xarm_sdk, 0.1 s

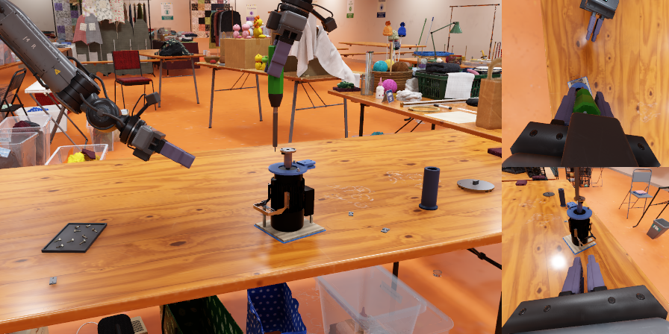R 205 -131 936, 52 70 -49, 85 -49 20, 13. L 296 39 1135, -16 -31 -94, -88 48 0, 37. Base. Camera 1160 -602 1236, -79 53 -29, 56 83 -1
right.set_servo_cartesian([204.6, -131.2, 936.0, 157.4, -57.8, 79.4])
right.set_gripper_position(113)
left.set_servo_cartesian([296.2, 39.4, 1134.7, -179.8, -20.3, -118.7])
left.set_gripper_position(332)
base.move(0.0, 0.0, 0.0)

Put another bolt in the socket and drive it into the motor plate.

right.set_servo_cartesian([195.0, -157.3, 924.3, 157.4, -49.1, 79.9])
right.set_gripper_position(123)
left.set_servo_cartesian([297.9, 41.9, 1115.7, -179.9, -20.2, -118.7])
left.set_gripper_position(242)
base.move(0.1, -0.2, 0.0)
